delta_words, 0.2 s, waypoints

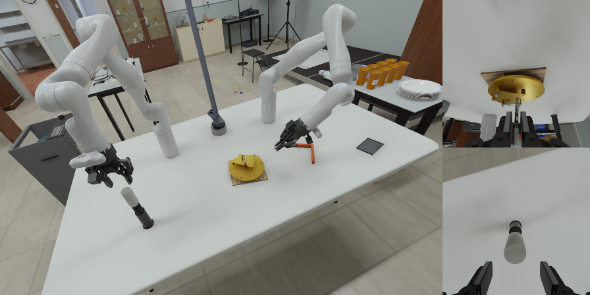R -418 473 467, 0 100 0, -99 0 -11, 60. L 185 605 724, -71 70 1, -2 0 -100, 10. Camera 749, -9 63 78, 99 14 0

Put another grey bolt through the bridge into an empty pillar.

R right 0 L left 52 down 11 near 9 tipaway 1 cw 3 tipleft 8 close 10
